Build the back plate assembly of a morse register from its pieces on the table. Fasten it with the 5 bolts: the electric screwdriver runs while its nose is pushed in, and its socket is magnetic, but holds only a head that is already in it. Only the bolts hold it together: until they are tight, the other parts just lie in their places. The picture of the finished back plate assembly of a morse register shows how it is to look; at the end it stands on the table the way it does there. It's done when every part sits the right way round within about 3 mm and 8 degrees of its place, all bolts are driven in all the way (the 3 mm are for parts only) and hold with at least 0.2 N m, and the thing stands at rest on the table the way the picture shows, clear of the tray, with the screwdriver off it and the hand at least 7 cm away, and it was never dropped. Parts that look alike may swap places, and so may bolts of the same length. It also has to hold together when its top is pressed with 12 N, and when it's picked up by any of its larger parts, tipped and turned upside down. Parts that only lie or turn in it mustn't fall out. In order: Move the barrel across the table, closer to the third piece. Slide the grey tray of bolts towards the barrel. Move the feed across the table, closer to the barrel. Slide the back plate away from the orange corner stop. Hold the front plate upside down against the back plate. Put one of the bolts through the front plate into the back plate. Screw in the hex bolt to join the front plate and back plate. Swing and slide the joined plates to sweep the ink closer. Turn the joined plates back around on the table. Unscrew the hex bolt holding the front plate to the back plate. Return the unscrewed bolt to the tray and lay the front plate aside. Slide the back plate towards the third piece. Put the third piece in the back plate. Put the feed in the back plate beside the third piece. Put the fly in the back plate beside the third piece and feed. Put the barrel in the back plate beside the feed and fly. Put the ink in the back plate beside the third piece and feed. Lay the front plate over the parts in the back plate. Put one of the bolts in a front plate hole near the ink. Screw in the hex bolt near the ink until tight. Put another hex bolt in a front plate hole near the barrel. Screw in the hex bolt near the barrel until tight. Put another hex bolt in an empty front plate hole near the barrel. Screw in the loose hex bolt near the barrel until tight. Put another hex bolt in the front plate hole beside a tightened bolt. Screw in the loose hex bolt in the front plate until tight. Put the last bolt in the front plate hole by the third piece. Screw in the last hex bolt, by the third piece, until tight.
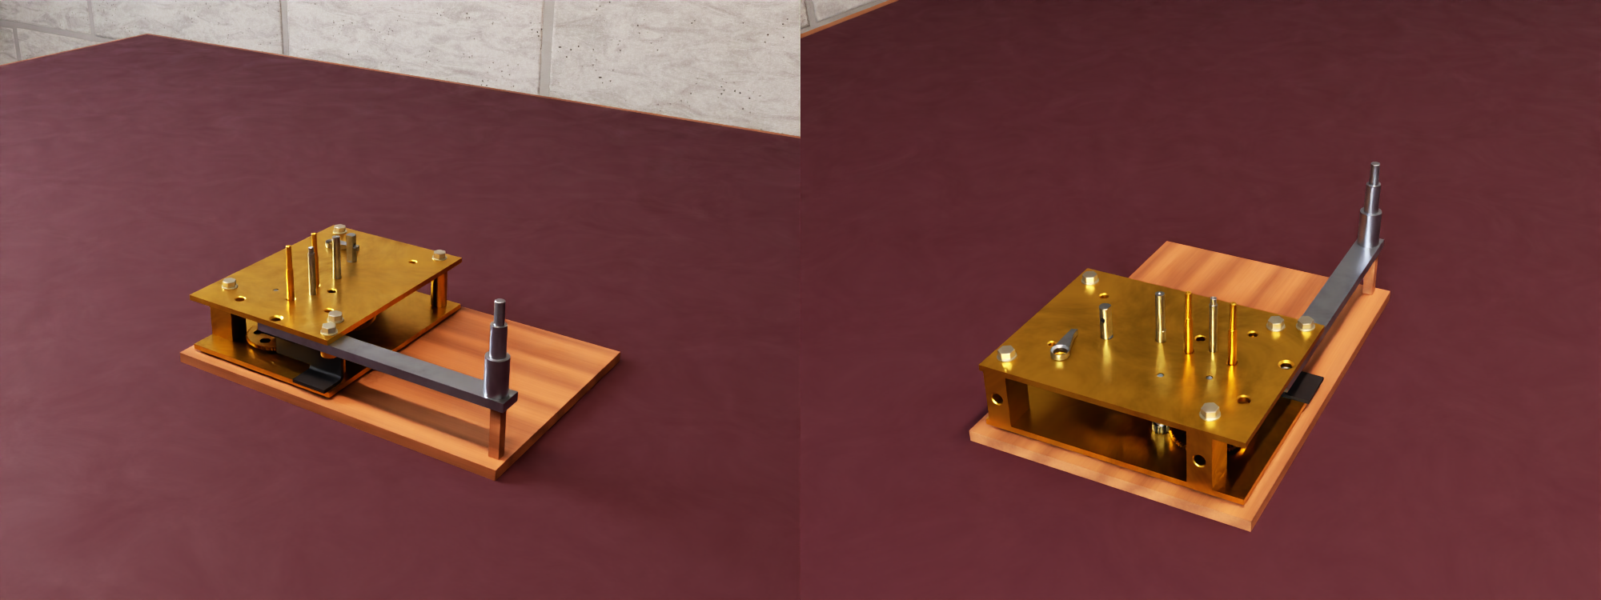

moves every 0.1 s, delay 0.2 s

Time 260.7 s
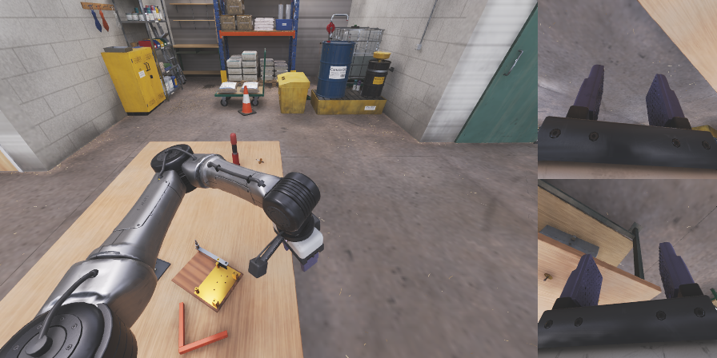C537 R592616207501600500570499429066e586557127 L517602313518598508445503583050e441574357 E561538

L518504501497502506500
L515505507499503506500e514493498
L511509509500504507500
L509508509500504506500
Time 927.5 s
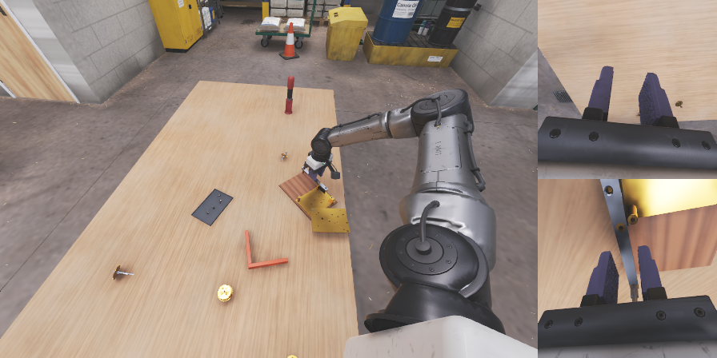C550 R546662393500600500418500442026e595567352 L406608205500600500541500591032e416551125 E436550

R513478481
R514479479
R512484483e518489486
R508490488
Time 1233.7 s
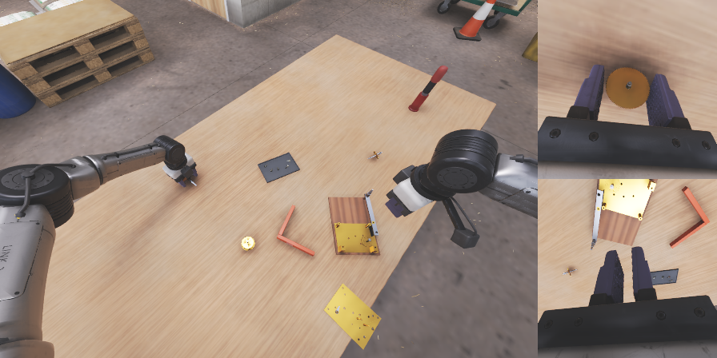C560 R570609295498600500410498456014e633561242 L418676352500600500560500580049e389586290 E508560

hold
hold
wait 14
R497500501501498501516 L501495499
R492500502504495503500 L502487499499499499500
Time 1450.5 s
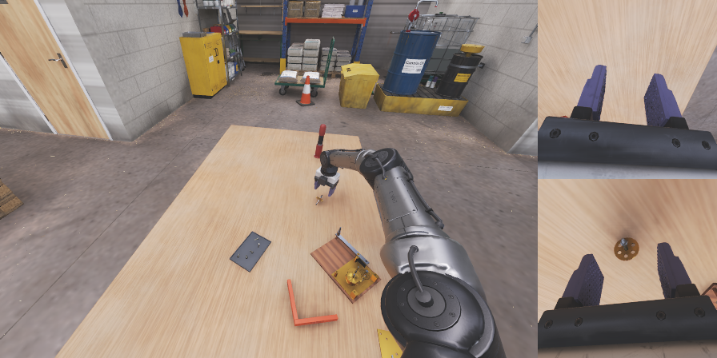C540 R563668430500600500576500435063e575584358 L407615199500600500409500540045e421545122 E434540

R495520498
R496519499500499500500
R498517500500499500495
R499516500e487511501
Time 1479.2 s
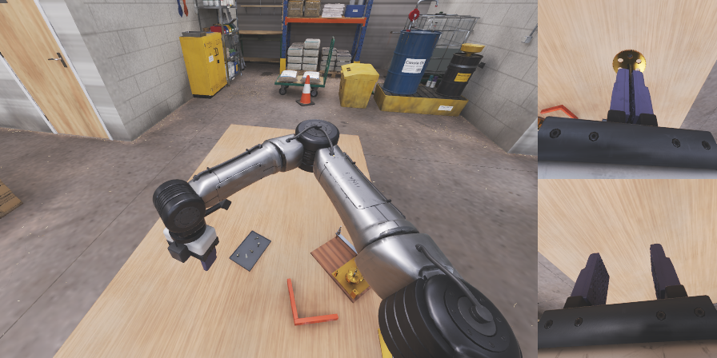C540 R457614313500600499591500459049e525564359 L417614222500600500409500540002e418533148 E434540

B500500480
B500500473
L500500500 B500500466
B500500459
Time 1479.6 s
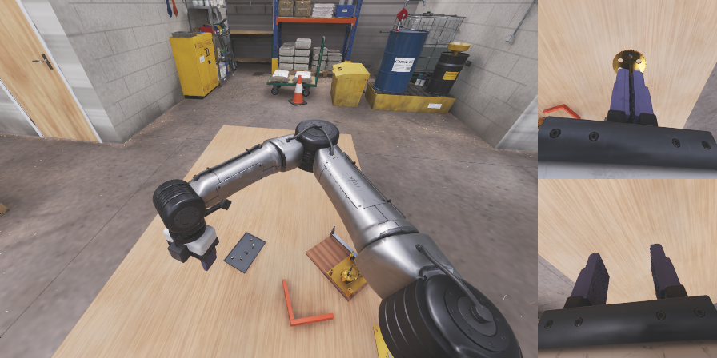C540 R457614313500600500591500459049e524564359 L417614222500600500409500540002e418533147 E434540

B500500453
B500500447
B500500441
B500500436
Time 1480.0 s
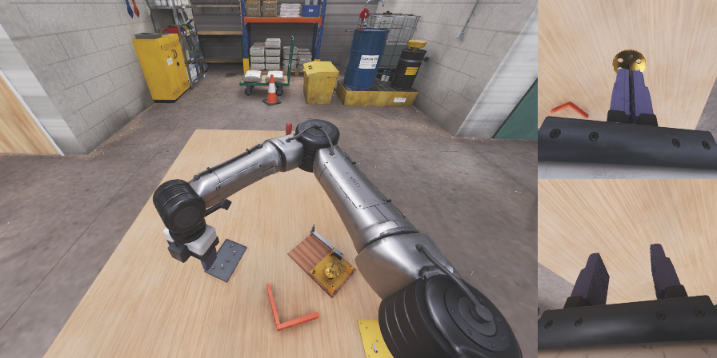C540 R457614313500600500591500459049e522564359 L417614222500600500409500540002e419533146 E434540

B500500431
B500500427
B500500424
B500500421
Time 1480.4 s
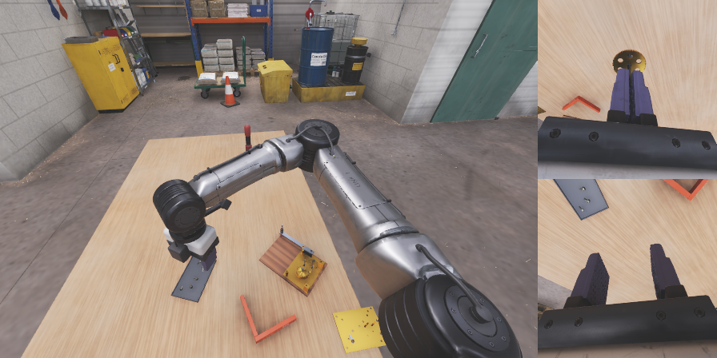C540 R457614313500600499591500459049e521564359 L417614222500600500409500540002e419533145 E434540

B500500418
B500500416
B500500415
B500500415
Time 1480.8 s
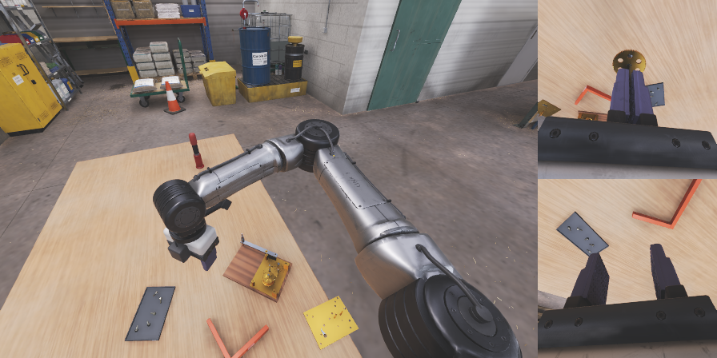C540 R457614313500600499591500459049e521564359 L417614222500600500409500540002e420533144 E434540

B500500415
B500500415
B500500416
B500500419
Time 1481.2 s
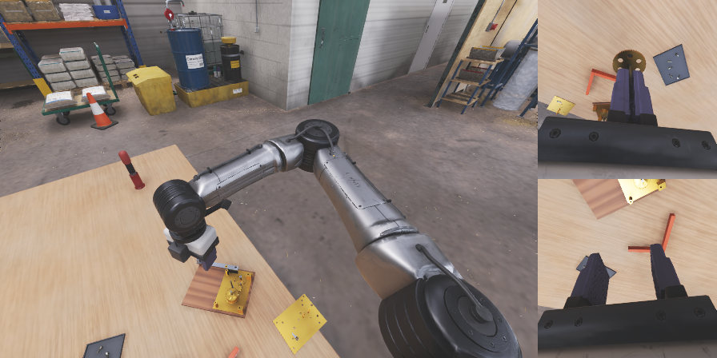C540 R457614313500600499591500459049e521564359 L417614222500600500409500540002e420533144 E434540

B500500421
B500500424
B500500428
B500500433
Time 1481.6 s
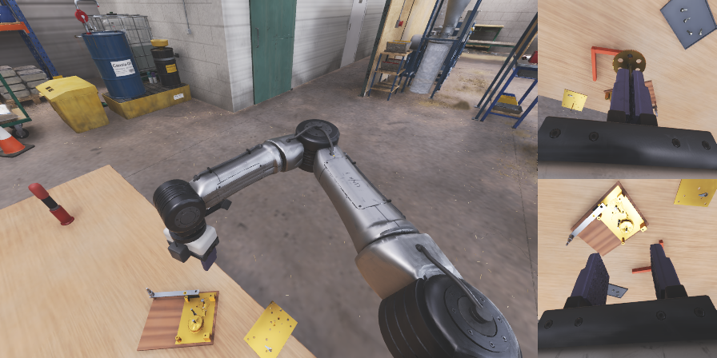C540 R457614313500600499591500459049e521564359 L417614222500600500409500540002e420533144 E434540

B500500437
B500500442
B500500448
B500500454
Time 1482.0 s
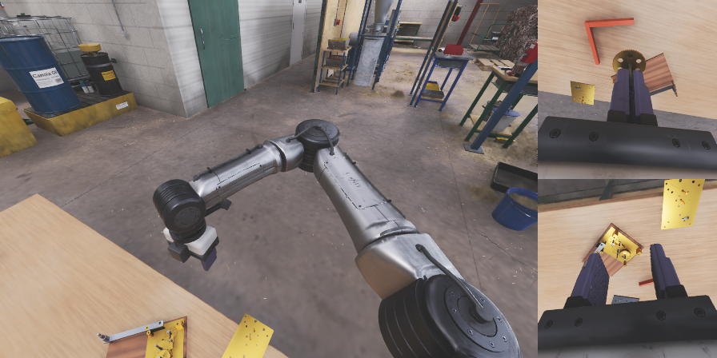C540 R457614313500600499591500459049e522564359 L417614222500600500409500540002e419533145 E434540

B500500460
B500500467
B500500474
B500500481
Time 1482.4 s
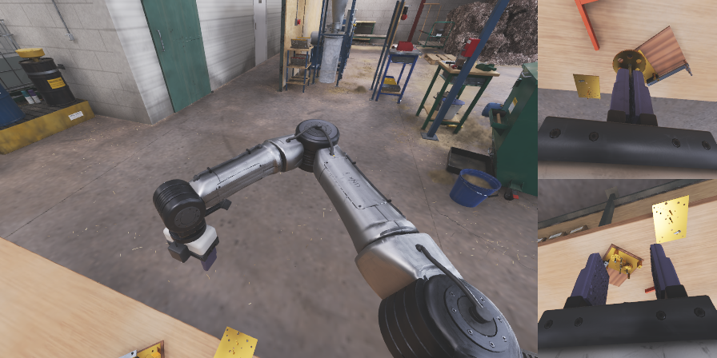C540 R458614313500600499591500459049e523564359 L417614222500600500409500540002e418533146 E434540

B500500488
hold
hold
hold
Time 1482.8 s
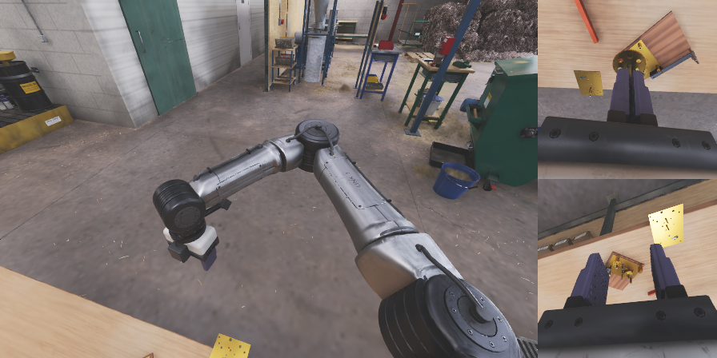C540 R457614313500600499591500459049e525564359 L417614222500600500409500540002e418533148 E434540

hold
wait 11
E502500
E516505
E542513
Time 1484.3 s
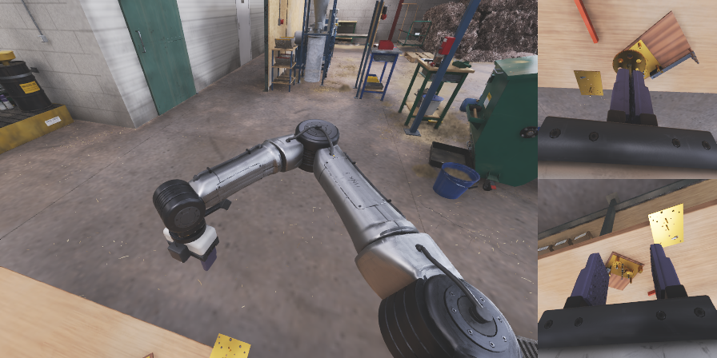C540 R457614313500600500591500459049e525564359 L417614222500600500409500540002e418533148 E434540

E575525
E607535
E631543
E646547
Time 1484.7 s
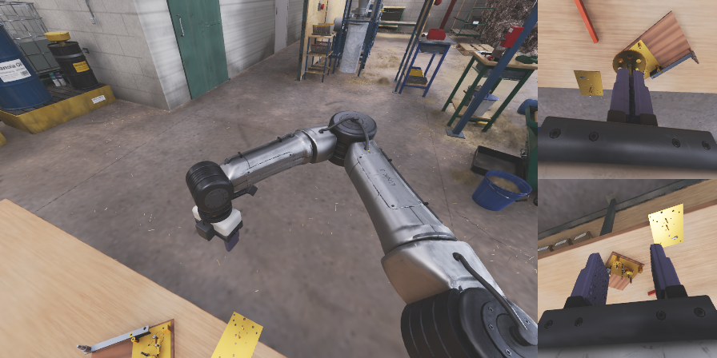C543 R475612321500600500582500442049e550562352 L418612238500600500418500557002e404532166 E445544

E648548
E638545
E617538
E586528
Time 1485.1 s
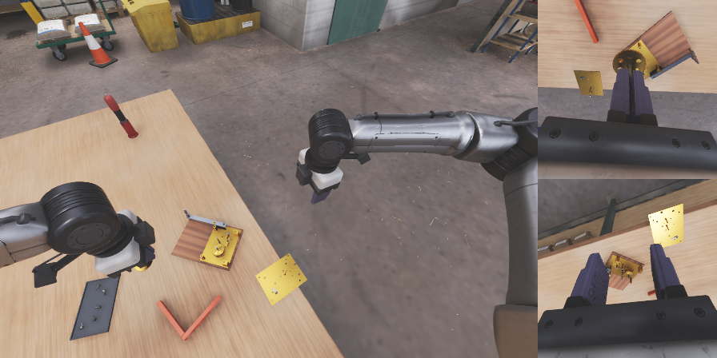C555 R532608320500600500534500406049e612558303 L438608286500600500466500594002e385528234 E480555

E551517
hold
hold
hold
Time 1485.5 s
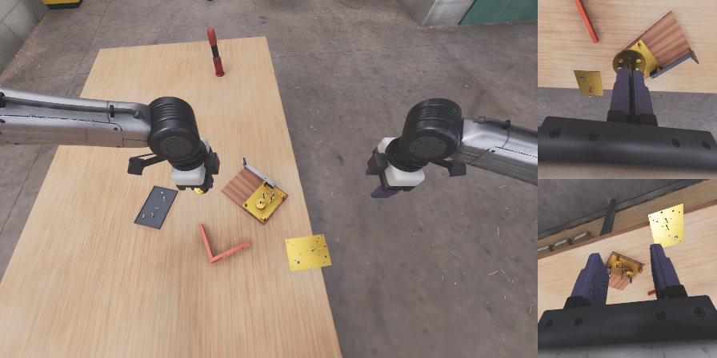C561 R562606305500600500498500400049e630556260 L461606305500600500501500600002e393526276 E501562

hold
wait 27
L504504502500496500500
L509509505500491500500e507509509
L515516508500484500500e511517515
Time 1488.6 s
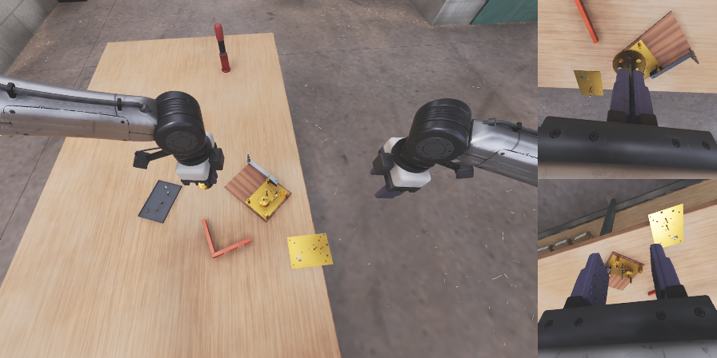C562 R563606304500600500497500400049e630556258 L463606306500600500503500600002e394526278 E502562

L519522511500479500500
L523526513500475500500
L525527514500473500500
L526527515501472500500
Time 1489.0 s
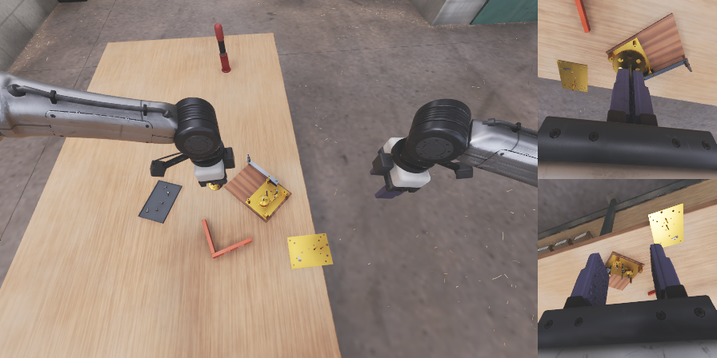C562 R563606304500600500497500400049e630556258 L468613309499600500481500598002e400531284 E502562

L526526516501472500500e533513515
L526526516500473500500
L525526515500473499500
L525526514501472499500e524528512
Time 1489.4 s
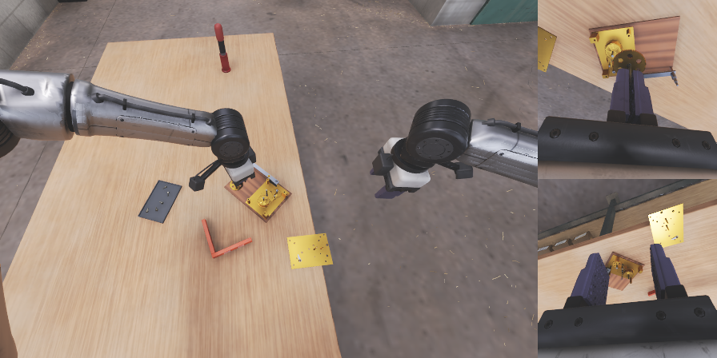C562 R563606304500600500497500400049e630556258 L480624316499600500443500582002e413537291 E502562

L525526514501473500500
L525525514500477500500
L524521515500482500500
L520516513501489500500
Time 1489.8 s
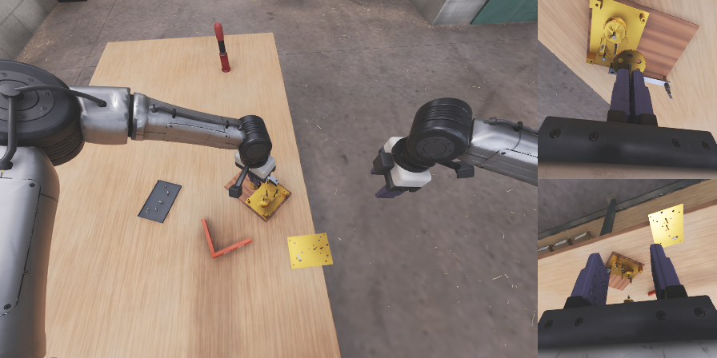C562 R563606304500600500497500400049e630556258 L491635322499600499415500553002e425547296 E502562

L515510509
L508505504
L503501501
hold
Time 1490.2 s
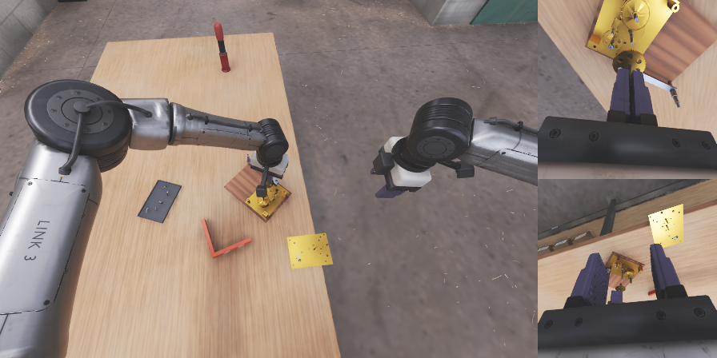C562 R563605304500600500497500400049e630556258 L499642328499600500407499537002e435554298 E502562

hold
hold
hold
hold
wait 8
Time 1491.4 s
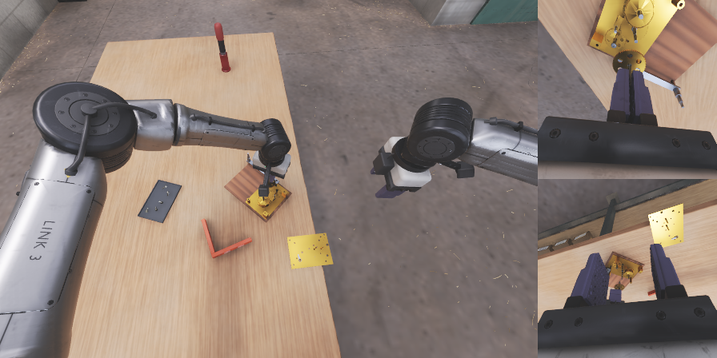C562 R563606304500600500497500400049e630556258 L500643328499600500407499538002e436555298 E502562

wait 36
L500502501
L501507505
L503512508
L503515509500499500500
L502517508
L500516506499499500500e506512501
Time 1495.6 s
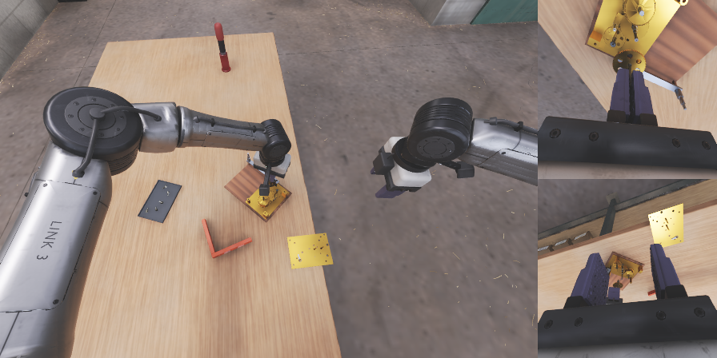C562 R563606304500600500497500400049e630556258 L501645330499600500407499538002e437558299 E502562

Re500499500 L500516503498499500500
L501515502498499499500e505512500
L500516500498498500500
L500512500498498500500
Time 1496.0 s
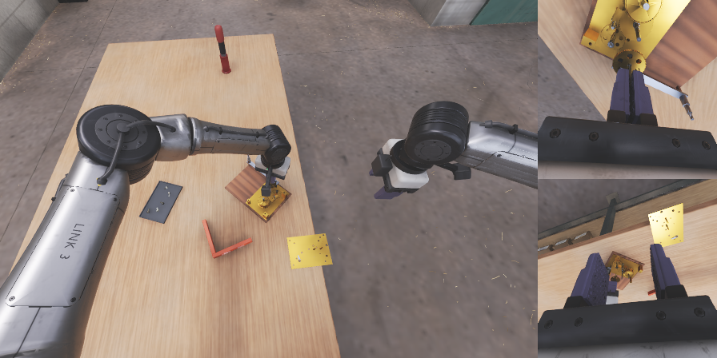C562 R563607304499600500497500400049e630556258 L501654333499600498407500536002e439565299 E502562

L500513501496498500500
L500509501495497499500
L499506501495497500500
L499504501497498500500
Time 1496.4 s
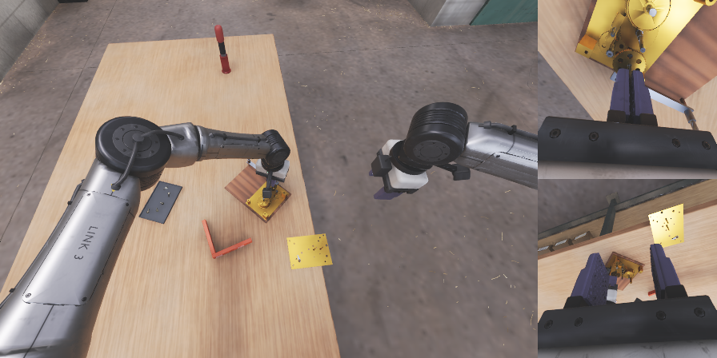C562 R563608304500600500497500400049e630557258 L501660333500600494406502534002e441571299 E502562

hold
hold
hold
hold
